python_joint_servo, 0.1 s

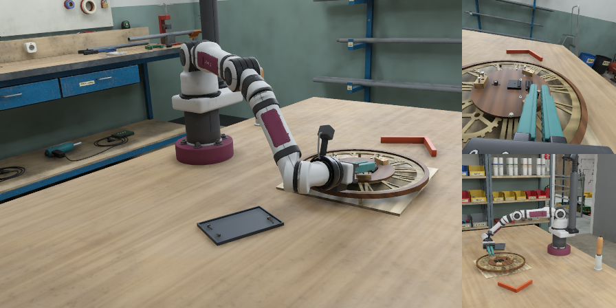R joints 25 87 44 28 119 0, 503 14 63, 9 98 -19, 99 -8 7, 6. Camera 939 -892 428, -65 69 -31, 74 67 -6
arm.servo_j([0.436, 1.525, 0.773, 0.489, 2.085, 0.006])
arm.gripper.move(0.006)

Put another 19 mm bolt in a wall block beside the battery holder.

arm.gripper.move(0.020)
